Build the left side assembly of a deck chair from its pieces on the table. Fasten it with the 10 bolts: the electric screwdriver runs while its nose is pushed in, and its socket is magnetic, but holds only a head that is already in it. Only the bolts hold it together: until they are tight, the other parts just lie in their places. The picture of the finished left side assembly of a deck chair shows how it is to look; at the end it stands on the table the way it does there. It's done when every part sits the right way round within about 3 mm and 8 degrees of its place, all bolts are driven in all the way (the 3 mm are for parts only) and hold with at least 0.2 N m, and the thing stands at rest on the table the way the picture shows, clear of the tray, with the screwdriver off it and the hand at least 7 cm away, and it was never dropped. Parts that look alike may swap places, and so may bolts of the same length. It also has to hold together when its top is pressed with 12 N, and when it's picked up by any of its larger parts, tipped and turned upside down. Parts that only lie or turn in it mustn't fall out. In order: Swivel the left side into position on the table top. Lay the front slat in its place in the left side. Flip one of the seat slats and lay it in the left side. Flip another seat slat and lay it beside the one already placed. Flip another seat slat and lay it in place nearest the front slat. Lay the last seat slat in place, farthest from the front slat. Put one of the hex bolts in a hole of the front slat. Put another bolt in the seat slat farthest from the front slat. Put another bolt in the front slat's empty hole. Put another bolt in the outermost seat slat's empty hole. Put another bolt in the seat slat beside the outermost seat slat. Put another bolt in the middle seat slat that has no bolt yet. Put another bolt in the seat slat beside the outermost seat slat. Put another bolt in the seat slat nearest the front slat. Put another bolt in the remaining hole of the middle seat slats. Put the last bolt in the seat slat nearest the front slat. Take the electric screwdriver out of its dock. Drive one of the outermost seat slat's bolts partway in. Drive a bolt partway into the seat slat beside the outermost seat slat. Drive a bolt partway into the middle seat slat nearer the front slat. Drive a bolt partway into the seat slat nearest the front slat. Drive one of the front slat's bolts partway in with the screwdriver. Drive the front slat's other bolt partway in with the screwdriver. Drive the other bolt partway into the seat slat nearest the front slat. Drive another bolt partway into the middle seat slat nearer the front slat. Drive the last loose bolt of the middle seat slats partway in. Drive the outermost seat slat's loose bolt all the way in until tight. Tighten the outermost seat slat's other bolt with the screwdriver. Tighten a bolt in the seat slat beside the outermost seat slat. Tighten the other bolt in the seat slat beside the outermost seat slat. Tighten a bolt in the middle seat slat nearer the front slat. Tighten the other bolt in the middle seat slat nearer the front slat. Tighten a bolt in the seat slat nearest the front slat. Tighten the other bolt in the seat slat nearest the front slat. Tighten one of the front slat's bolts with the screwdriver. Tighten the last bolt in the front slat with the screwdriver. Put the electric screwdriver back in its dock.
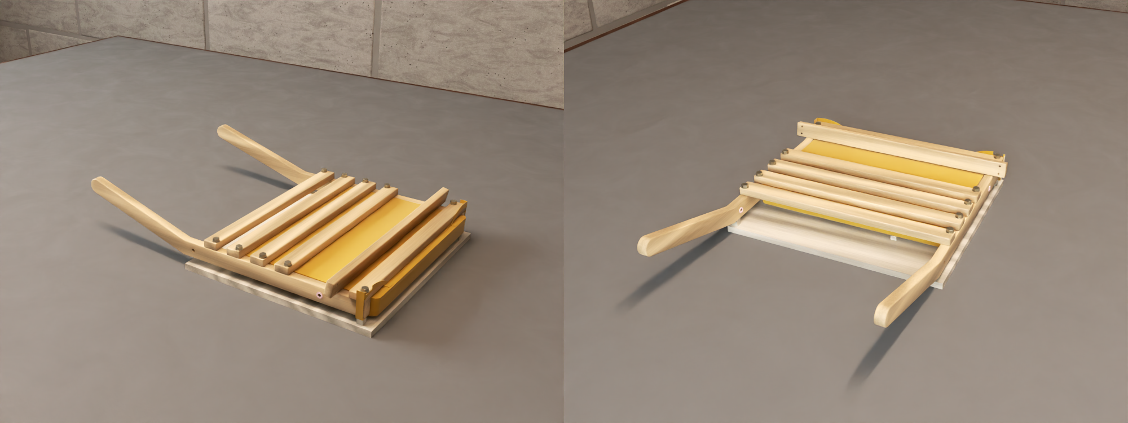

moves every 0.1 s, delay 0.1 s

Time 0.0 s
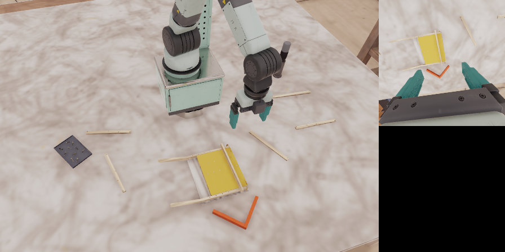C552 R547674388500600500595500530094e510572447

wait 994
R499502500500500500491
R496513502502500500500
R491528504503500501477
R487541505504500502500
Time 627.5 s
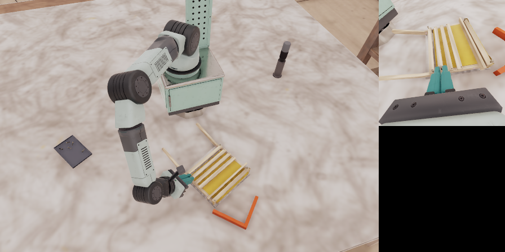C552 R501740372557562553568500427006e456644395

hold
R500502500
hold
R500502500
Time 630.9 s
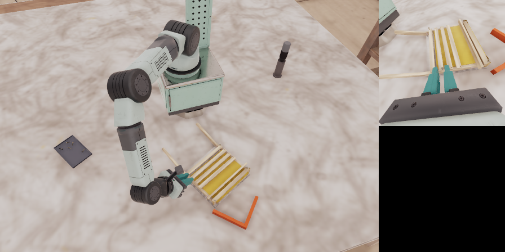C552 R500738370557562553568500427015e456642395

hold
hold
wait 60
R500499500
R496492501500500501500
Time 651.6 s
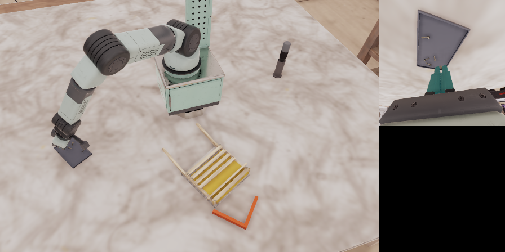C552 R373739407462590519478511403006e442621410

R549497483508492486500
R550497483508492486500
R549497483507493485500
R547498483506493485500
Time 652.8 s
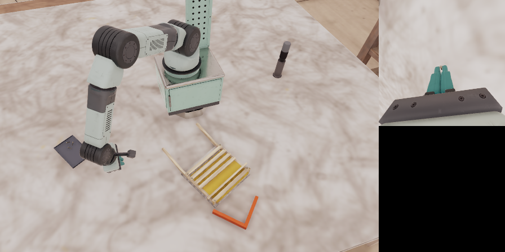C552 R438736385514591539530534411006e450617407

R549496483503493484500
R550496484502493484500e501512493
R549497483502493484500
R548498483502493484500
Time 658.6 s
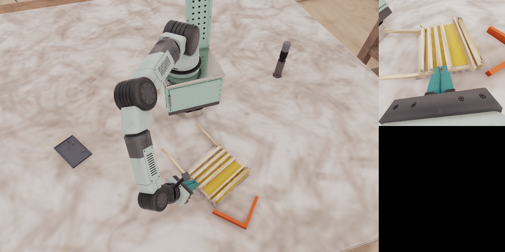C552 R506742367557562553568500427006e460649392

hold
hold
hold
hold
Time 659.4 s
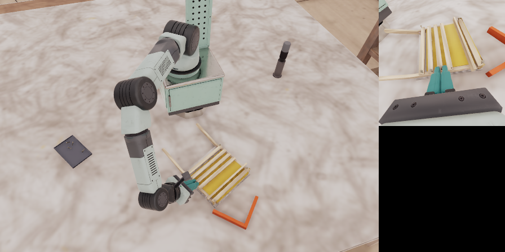C552 R506742367557563553568500427006e460648392

R500501500
hold
R500501500
R500501499
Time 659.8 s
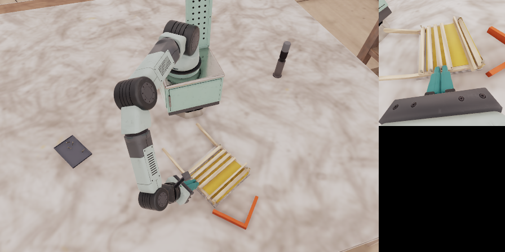C552 R506742367557563553568500427006e460648392

hold
hold
hold
hold
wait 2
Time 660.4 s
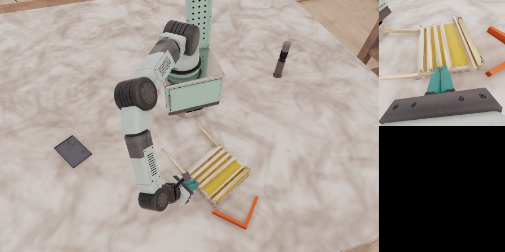C552 R506743367557563553568500427006e460648392

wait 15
R500501501
R500502501
hold
R499500500500500500504
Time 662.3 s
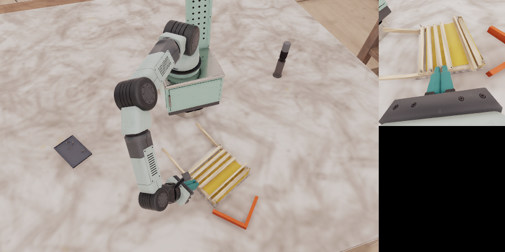C552 R506743367557563553568500427006e460649392

hold
R500500500
hold
R500499500
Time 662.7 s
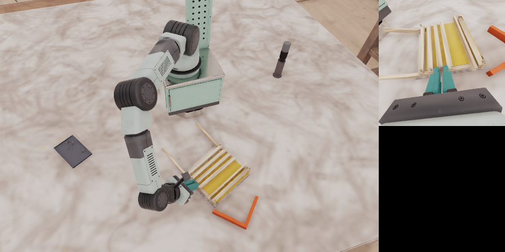C552 R506743367557563553568500427010e460649392

R499495499
R498491498500500500505
R497488497
R497487496
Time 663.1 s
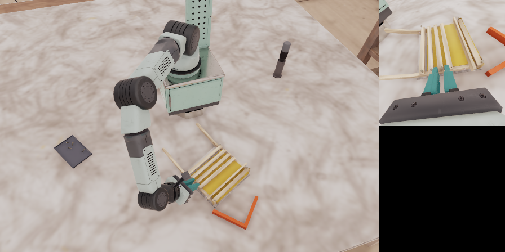C552 R505741367557563553568500427015e460647393

R498492498
hold
R500500500
hold
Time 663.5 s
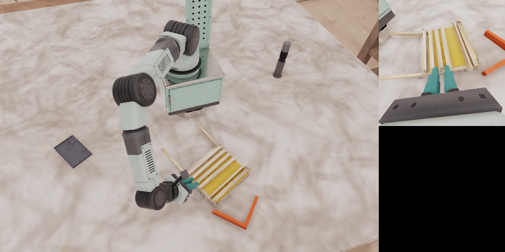C552 R505738366557563553568500427015e460645393

hold
hold
hold
hold
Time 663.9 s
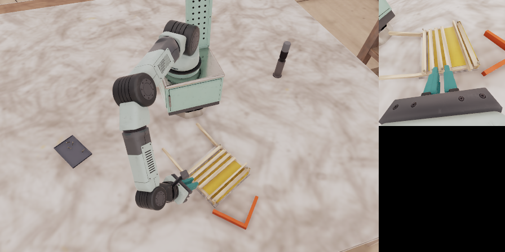C552 R505738366557563553568500427015e460645393

hold
hold
hold
hold
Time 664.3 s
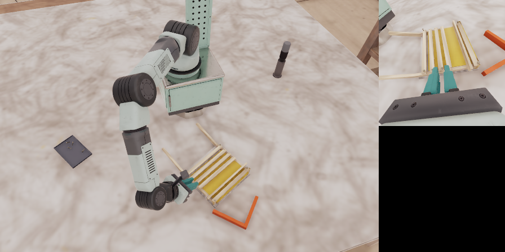C552 R505738366557563553568500427015e460645393

hold
hold
hold
hold
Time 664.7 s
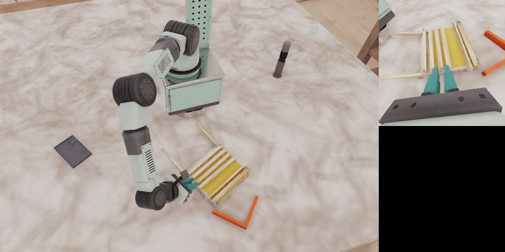C552 R505738366557563553568500427015e460645393

hold
hold
hold
hold
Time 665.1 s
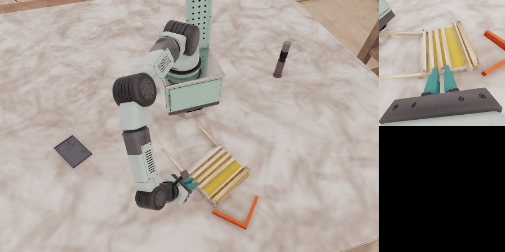C552 R505738366557563553568500427015e460645393

hold
hold
hold
hold
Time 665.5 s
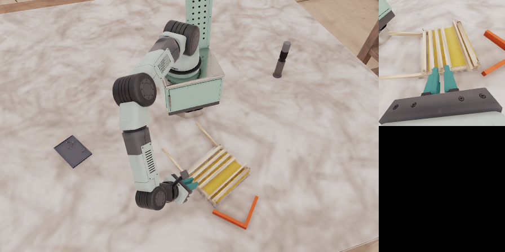C552 R505738366557563553568500427015e460645393

hold
hold
hold
hold
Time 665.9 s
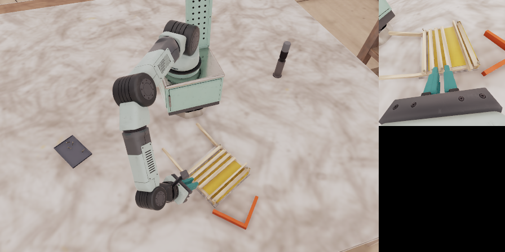C552 R505738366557563553568500427015e460645393

hold
hold
hold
hold
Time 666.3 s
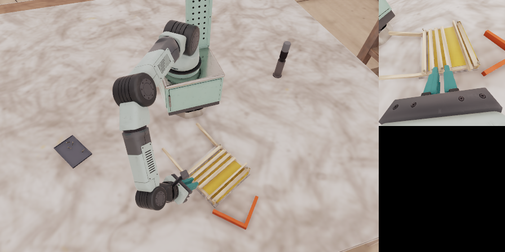C552 R505738366557563553568500427015e460645393

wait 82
R499497500
R495488501499499499500
R489482503496497498500
R479489507491494496500
R470497511487492494500e472487516
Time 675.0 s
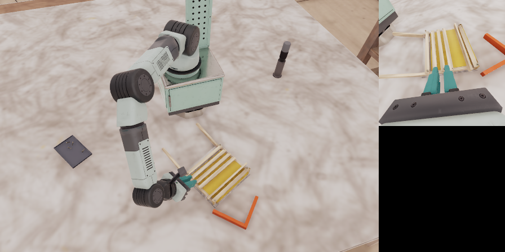C552 R502733366557563553570497428015e458641394

R467501511486492494500
R466502510486491494500
R467503510486491495500
R466503510486491495503
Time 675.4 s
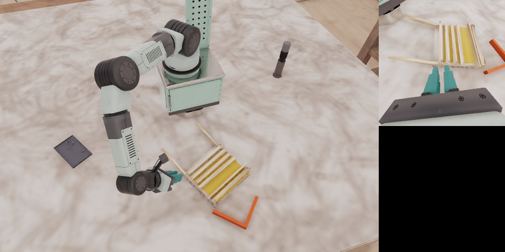C552 R488733371557568546577476441015e446636401

R467502511487490495500
R466502511486490496500
R466502511486490496497
R465502511486490496495
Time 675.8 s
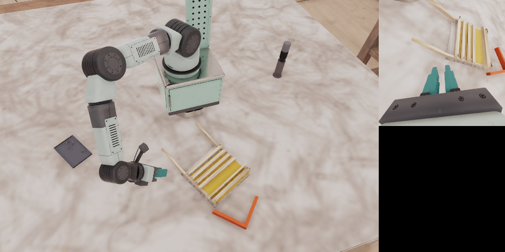C552 R471734376556574538582457462018e433632412

R464502512486490496500e475500525
R464502512486490496500
R466502512487490497500
R466501512487489497500
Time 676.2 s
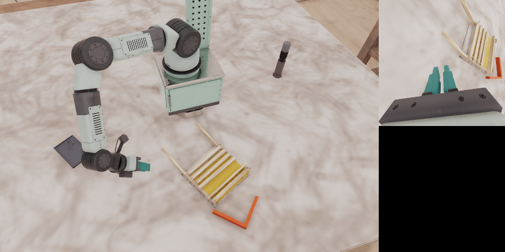C552 R457735381556577531583447482013e424632421

R465501513486489497500
R467502512486489498500
R468501511487489498500
R466501511486489498500
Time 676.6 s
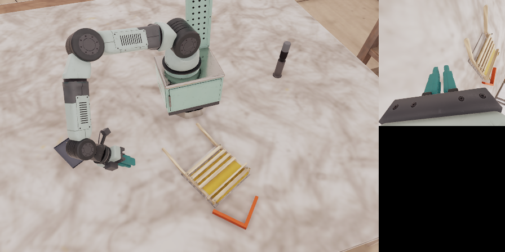C552 R443735386554581523582443508013e417632431

R467501511486489499500
R466501513486489499500
R466502513487489499500e486508528
R467502513487489499500
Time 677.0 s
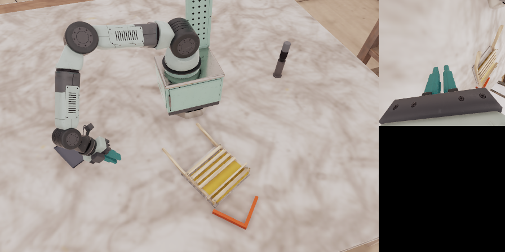C552 R427736391553583515576445534013e410634442

R467502513487489500500
R466502512487489500503
R466502512487488501500
R466502514486488501500
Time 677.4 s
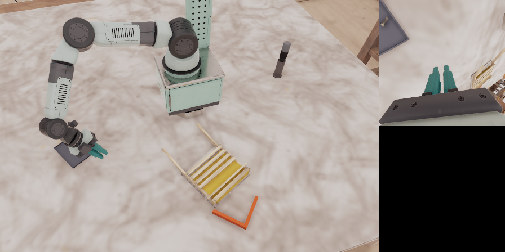C552 R412737397552585507568454557013e405638453

R465502515487488501496
R465502514487489501500
R465502513487488502500
R466502513487488502505
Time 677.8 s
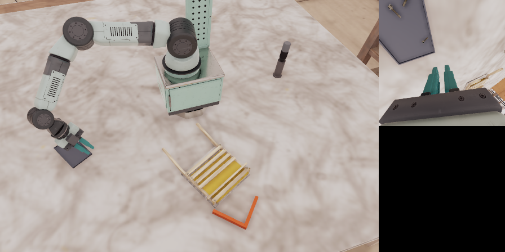C552 R395738403550586497555470578012e402644465

R466502513487488502500
R465503514487488503500
R466504514487489503500
R468506514488490503500
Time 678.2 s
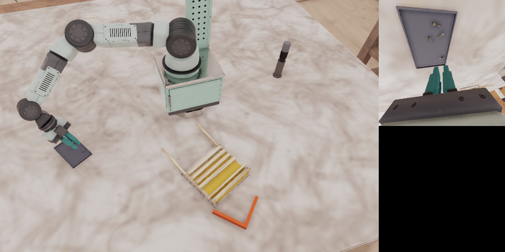C552 R380739409548587489539489591011e400652470

R479514509492493502500e499524502
R490519503496496501500
R497513500
hold
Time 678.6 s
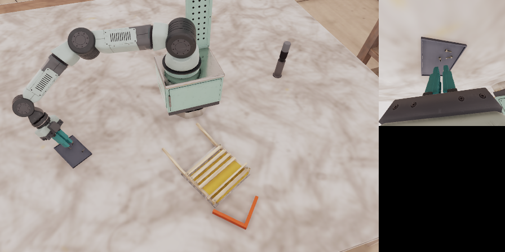C552 R372745412548586484531500595011e400660470

R500501500
hold
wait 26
R500501500
R500505501
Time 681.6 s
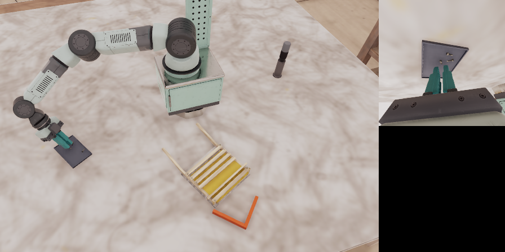C552 R372745412548586484531500595011e400660470

R500508501
R500508501
R501507500
R501505500
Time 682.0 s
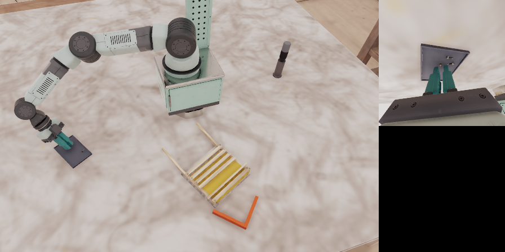C552 R372748413548586484531500595011e400662469

R500503500
hold
hold
hold
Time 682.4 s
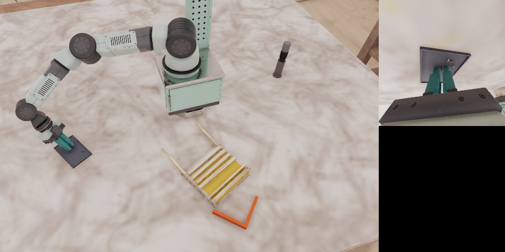C552 R372749413548586484531500595011e400663469

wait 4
R500500500500500500497
R500500500500500500497
R500500500500500500504
R500500500500500500504
hold
hold
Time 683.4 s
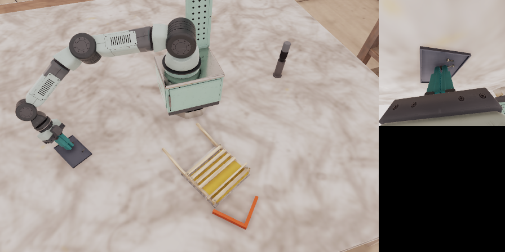C552 R372749413548586484531500595006e400663469

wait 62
R500497500
R501486499
R504476496500500501500
R516476487498498504500
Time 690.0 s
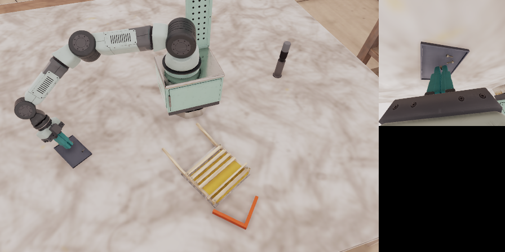C552 R372745412547587484531500595006e400661470

R529479478496497506500
R536483472495496507500e502470510
R537486470494495508500
R540487469494495508500
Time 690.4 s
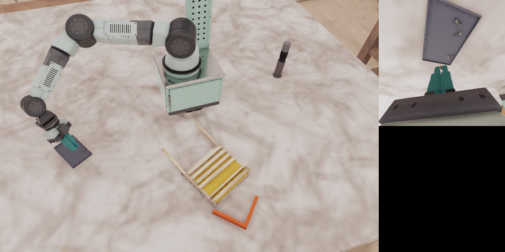C552 R387736401538590481524510596006e401644474

R542488470495495509500
R543489472495495509500
R544490473495495509500e508473485
R544490475495495509500
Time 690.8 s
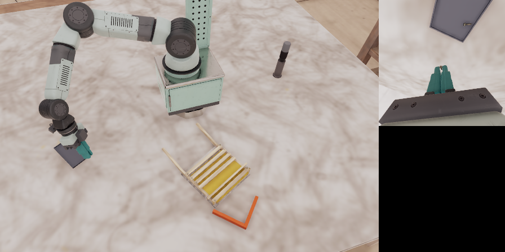C552 R404732390529593477516519597006e403634471

R541491478495495508500
R532494484497496506500
R527496487498497505500
R532496487497496506500
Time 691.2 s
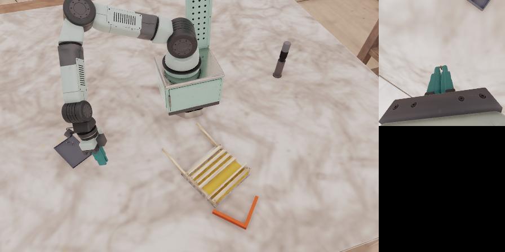C552 R421728380519594473506527596006e409621459

R541495485496495508500
R541496488497496509500
R539497491497496509500e547463453
R533497493498496507500
